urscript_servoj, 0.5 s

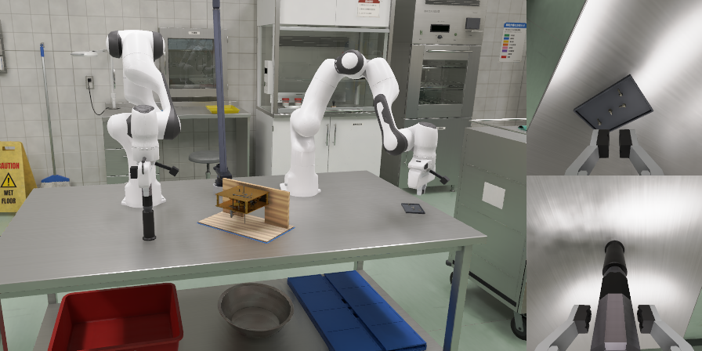R joints 2 -9 0 155 -1 34 -80, 462 -347 179, 0 -1 -100, 99 -12 0, 46. L joints -82 26 30 130 -27 30 5, 406 763 86, 0 1 -100, 58 -82 -1, 10. Camera 2079 -364 663, -93 25 -26, 25 97 2
servoj([0.0284, -0.1556, 0.0033, 2.7083, -0.0091, 0.5877, -1.4050]) # right
rq_move(110) # right
servoj([-1.4254, 0.4482, 0.5287, 2.2674, -0.4649, 0.5239, 0.0847]) # left
rq_move(224) # left

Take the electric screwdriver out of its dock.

servoj([0.0280, -0.1559, 0.0031, 2.7086, -0.0091, 0.5864, -1.4052]) # right
rq_move(255) # right
